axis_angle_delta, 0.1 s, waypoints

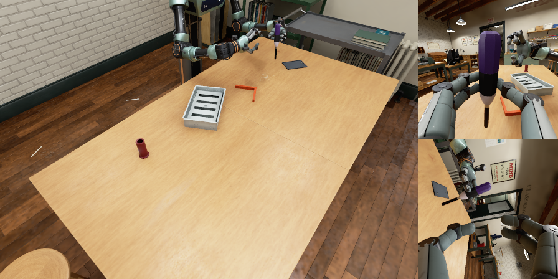R 584 -156 314, 35 94 4, 11 -8 99, 40, tips 0 -29 129, 12 28 131, -12 28 131. L 597 23 262, 42 -90 6, -89 -43 -12, 24, tips 0 21 145, 12 -21 146, -12 -21 146. Base. Camera 1211 -1306 877, -45 52 -72, 76 65 -1

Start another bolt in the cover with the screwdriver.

right position: 0.0 0.0 0.0; gripper: 4.2; thumb: 0.0 0.0 0.1; index: 0.0 0.0 0.0; middle: 0.0 0.0 0.0
left position: 1.7 3.6 -2.0; rotation: 0.06 0.37 0.93 9.5; gripper: 1.0; thumb: 0.0 -2.3 -0.9; index: 0.0 1.8 -0.6; middle: 0.0 1.8 -0.7
base: 0.0 0.0 0.0
